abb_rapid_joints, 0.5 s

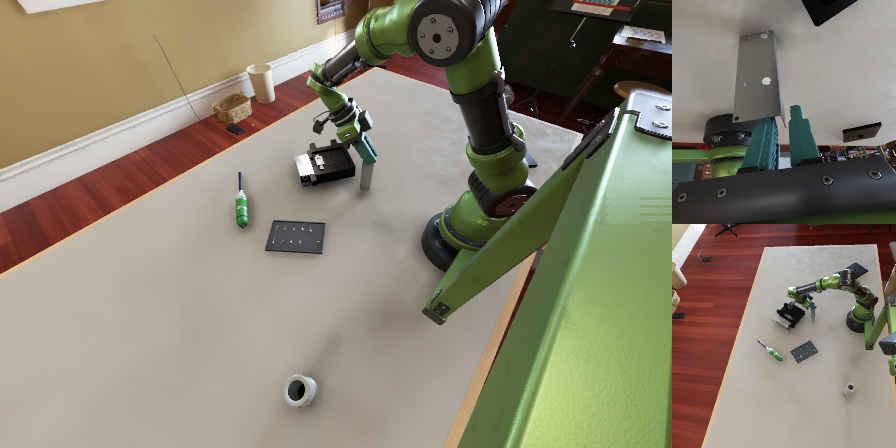R joints -45 33 -49 106 -24 96 112, 298 -17 127, -48 -28 -83, 51 -86 -1, 16. Camera 28 444 537, 38 -45 -81, -76 -65 0
MoveAbsJ [-44.7,32.8,-49.4,106.3,-23.9,96.2,112.2], vmax, fine, tool0;
g_MoveTo 16.3;

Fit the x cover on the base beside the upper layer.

MoveAbsJ [-44.7,32.7,-49.4,106.4,-23.9,96.1,112.2], vmax, fine, tool0;
g_MoveTo 0.3;
